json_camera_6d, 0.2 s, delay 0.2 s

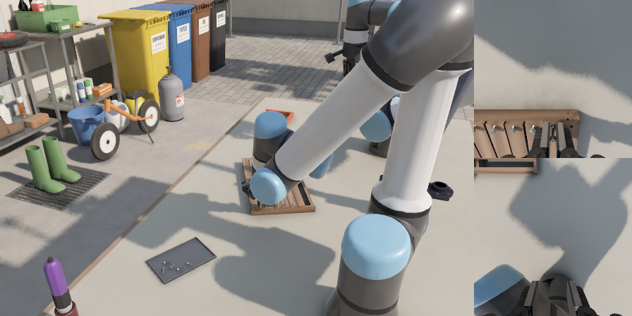R 389 -249 1375, 2 89 46, -8 -46 88, 30. L 74 119 1127, -1 70 71, -100 5 -6, 6. Camera 1454, -2 -88 -47
{"right": {"position": [0.389, -0.249, 1.375], "rotation": [-0.997, 0.055, -0.058, -0.076, -0.462, 0.884], "gripper": 0.030}, "left": {"position": [0.074, 0.119, 1.127], "rotation": [0.076, 0.712, -0.698, -0.997, 0.048, -0.061], "gripper": 0.006}}

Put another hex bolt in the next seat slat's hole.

{"right": {"position": [0.389, -0.249, 1.375], "rotation": [-0.997, 0.054, -0.057, -0.076, -0.462, 0.884], "gripper": 0.030}, "left": {"position": [0.075, 0.123, 1.128], "rotation": [0.077, 0.712, -0.698, -0.997, 0.048, -0.061], "gripper": 0.000}}
